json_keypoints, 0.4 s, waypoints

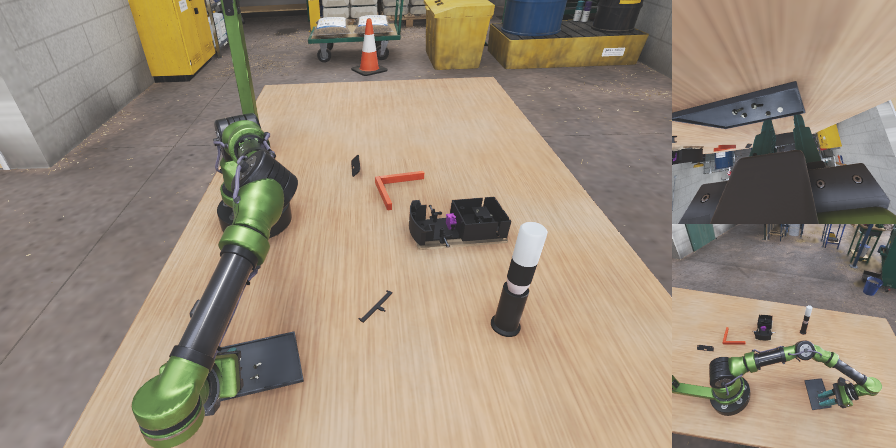R 34 -416 36, -11 73 -67, -99 -15 0, 26. Camera 260 -793 579, -7 80 -60, 100 5 -5
{"arm": {"points": [47.1, -503.8, 116.9, 57.0, -412.7, 36.2, 11.2, -419.4, 36.2]}}

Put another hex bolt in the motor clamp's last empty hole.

{"arm": {"points": [47.5, -503.9, 116.7, 49.4, -413.8, 36.1, 19.5, -418.2, 36.1]}}
